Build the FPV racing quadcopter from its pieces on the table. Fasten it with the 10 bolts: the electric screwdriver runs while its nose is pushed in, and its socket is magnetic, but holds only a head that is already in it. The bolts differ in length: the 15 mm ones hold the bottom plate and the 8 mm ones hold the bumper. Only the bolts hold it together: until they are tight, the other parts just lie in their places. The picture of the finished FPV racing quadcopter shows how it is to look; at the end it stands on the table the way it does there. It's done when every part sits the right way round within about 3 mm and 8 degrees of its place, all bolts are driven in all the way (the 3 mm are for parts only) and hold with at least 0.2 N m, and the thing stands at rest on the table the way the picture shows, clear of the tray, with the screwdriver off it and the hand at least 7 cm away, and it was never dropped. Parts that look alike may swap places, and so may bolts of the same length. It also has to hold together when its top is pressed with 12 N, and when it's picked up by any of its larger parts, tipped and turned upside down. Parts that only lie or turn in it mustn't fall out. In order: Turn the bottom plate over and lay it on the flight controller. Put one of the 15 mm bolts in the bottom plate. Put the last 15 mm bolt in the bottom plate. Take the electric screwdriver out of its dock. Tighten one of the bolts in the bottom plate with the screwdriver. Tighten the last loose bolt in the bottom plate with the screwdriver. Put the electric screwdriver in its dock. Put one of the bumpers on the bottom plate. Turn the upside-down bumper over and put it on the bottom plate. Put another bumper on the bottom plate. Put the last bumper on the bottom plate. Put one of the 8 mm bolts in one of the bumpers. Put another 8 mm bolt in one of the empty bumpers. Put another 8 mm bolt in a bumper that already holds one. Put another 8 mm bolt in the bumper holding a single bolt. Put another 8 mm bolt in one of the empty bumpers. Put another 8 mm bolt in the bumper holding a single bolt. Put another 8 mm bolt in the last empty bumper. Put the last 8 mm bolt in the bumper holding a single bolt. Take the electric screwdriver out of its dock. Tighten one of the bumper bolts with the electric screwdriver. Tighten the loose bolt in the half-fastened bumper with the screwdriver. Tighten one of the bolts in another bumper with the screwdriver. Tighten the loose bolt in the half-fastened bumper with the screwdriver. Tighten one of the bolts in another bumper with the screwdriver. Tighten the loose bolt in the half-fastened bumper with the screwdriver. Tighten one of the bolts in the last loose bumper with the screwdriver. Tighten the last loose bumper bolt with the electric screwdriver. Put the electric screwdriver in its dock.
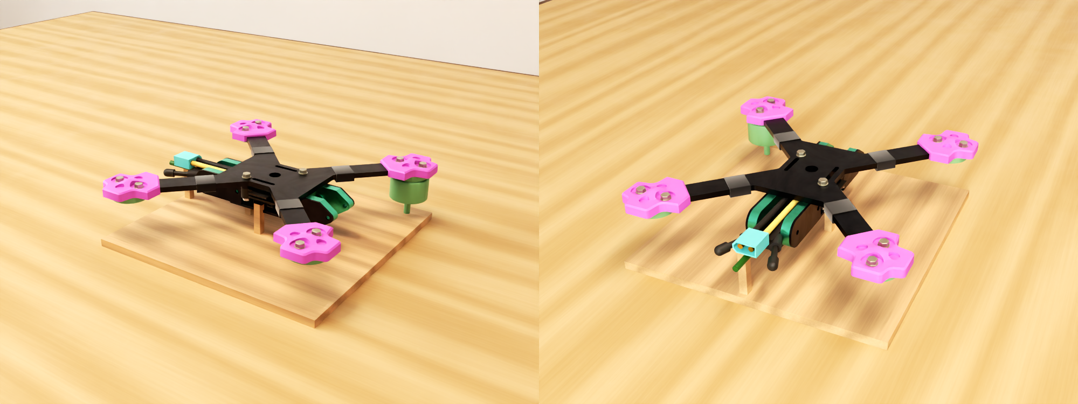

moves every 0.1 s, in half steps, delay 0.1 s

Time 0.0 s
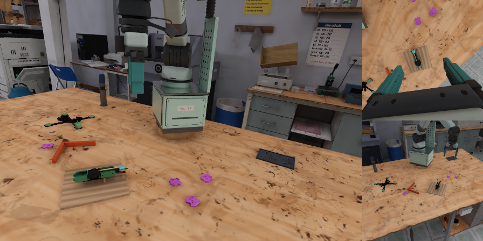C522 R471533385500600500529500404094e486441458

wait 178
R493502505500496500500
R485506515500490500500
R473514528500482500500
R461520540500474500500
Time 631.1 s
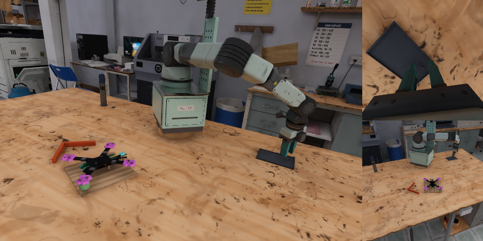C522 R619609446509599515586485548030e542513426

hold
hold
R500500500
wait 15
R500500500500502500480
R500502500500500500500
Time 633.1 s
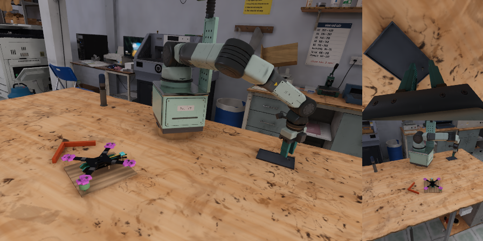C522 R619609446509598515587485548030e542513426

hold
R500506500500498500500
R500508498500498500500
R500512498500496500500
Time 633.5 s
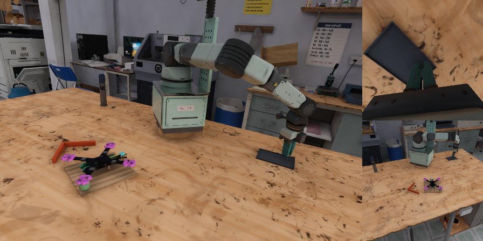C522 R619610446509598515586485548010e542514426

R500510500
R502510500500498500500
R502508500
R500508500
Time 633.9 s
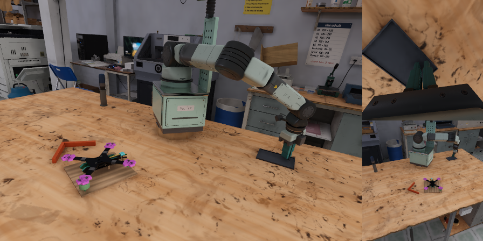C522 R619612446508598515585485550010e542515426

R500506500
R502506498
R500506498
R498506500
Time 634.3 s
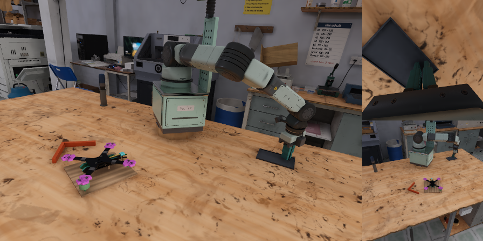C522 R619613446509598515585485550010e543516427

hold
R498506502
hold
R500500500
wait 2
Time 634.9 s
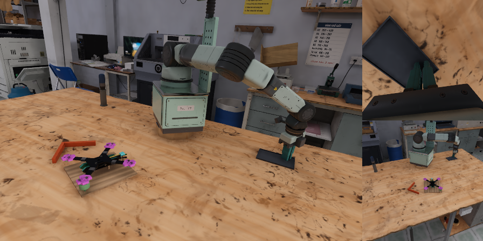C522 R619613446509599515585485550010e543516427

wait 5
R498500502500500500490
hold
hold
hold
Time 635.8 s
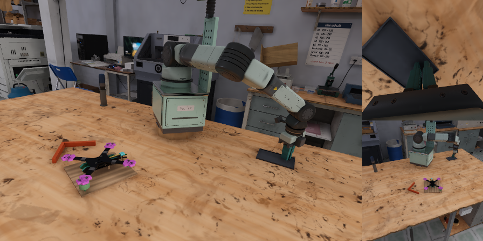C522 R619613446508599515585485550006e543516427

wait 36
R500496500
R499490496
R496484493500504498500
R490480482502510498500
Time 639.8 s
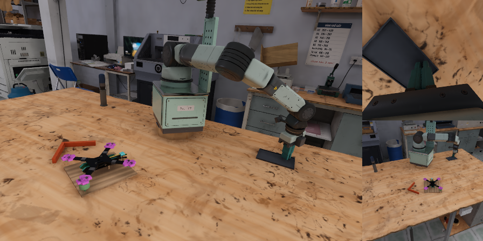C522 R619612446509598515585485550006e542515426

R481476467503518495500
R470478451505526495500
R461480438505532493500
R456484431507536493500
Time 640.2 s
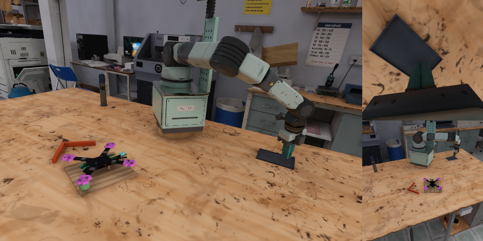C522 R614608438514598516591481536006e532511422

R453488428507538493500e423492473
R449490427507540493500
R447490429507540493500
R443488430504538491500
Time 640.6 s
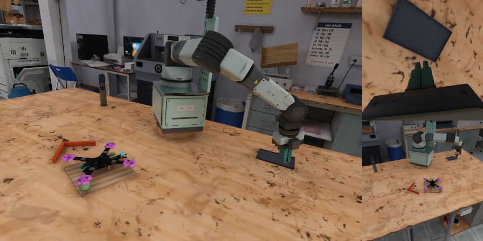C522 R604605423524596515596475509006e517508417

R442490434504538491500e422492487
R438492437507538493500
R439494439507538493500
R440494445507536493500
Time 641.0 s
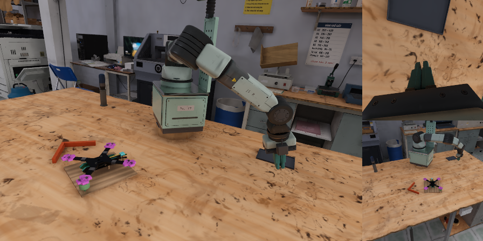C522 R592603409533594511593469482006e501507415

R436492446506536491500
R432492448506536491500e424490505
R429494451504538491500
R427494453504538491500
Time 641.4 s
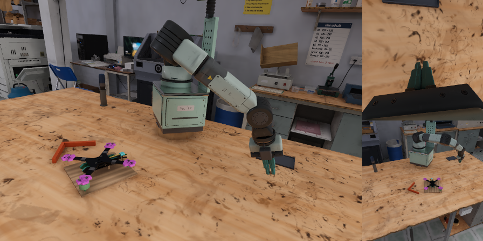C522 R579601398541591505583465457006e487504415

R426492456506538491500e427490513
R426492456506538491500
R427494460506536491500
R420494459506538491500
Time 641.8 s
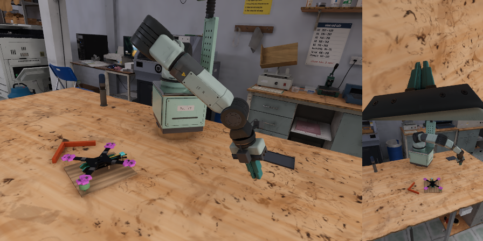C522 R566600390546589498569463438006e476502417

R419494463506538489500e431490524
R420492467504538489500
R414492468506538489500
R413492471506538489500e437490531
